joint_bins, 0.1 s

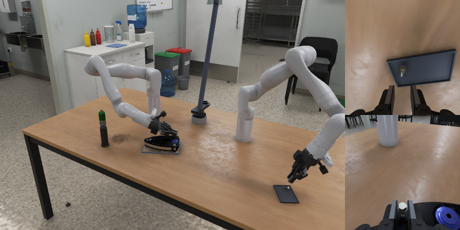R joints -19 73 -49 110 -23 36 130, 328 1 69, -46 78 -43, 86 50 -1, 13. L joints -54 49 6 82 -25 68 -37, 404 673 75, 13 -40 -91, 95 32 0, 22. Camera 1561 783 844, -77 -49 -42, -54 84 0

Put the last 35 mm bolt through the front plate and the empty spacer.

128 128 128 128 128 128 128 71 128 128 128 128 128 128 128 66
